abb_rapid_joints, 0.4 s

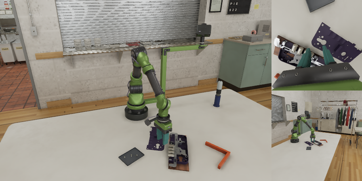R joints 12 26 19 113 -25 50 -102, 386 30 55, 1 1 -100, -97 -23 -1, 40. Camera 1160 -344 725, -88 26 -40, 29 96 -2
MoveAbsJ [12.1,26.4,19.4,112.7,-25.2,49.5,-101.7], vmax, fine, tool0;
g_MoveTo 40.2;

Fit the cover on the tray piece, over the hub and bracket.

MoveAbsJ [8.0,18.2,15.0,125.6,-18.7,43.4,-75.5], vmax, fine, tool0;
